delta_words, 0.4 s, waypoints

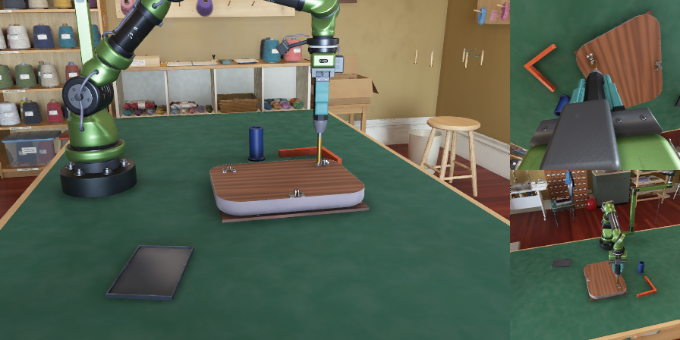R 147 198 1038, 0 100 0, -9 0 -100, 32. Camera 375, 0 32 95, 100 1 0

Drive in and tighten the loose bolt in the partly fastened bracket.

R right 1 up 3 near 1 tipaway 0 close 31
